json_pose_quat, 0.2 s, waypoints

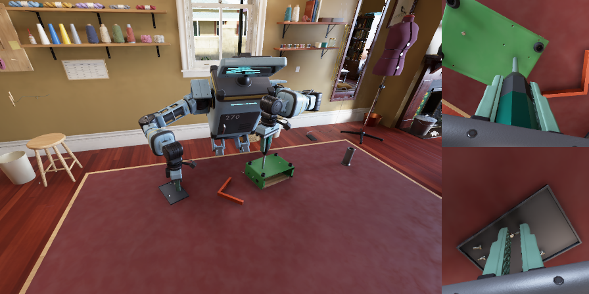R 497 -434 26, 0 0 -100, 100 2 0, 14. L 522 -9 208, 0 0 -100, 48 -88 -1, 31. Base. Camera 1260 -399 688, -84 20 -51, 23 97 0
{"right": {"position": [0.497, -0.434, 0.026], "rotation": [0.001, 0.699, 0.715, 0.001], "gripper": 0.014}, "left": {"position": [0.522, -0.009, 0.208], "rotation": [0.003, -0.969, -0.249, 0.001], "gripper": 0.031}, "base": [0.000, 0.000, 0.000]}

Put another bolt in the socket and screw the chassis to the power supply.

{"right": {"position": [0.497, -0.434, 0.016], "rotation": [0.001, 0.715, 0.699, 0.001], "gripper": 0.011}, "left": {"position": [0.523, -0.009, 0.204], "rotation": [0.002, -0.969, -0.248, 0.003], "gripper": 0.015}, "base": [0.000, -0.001, -0.001]}
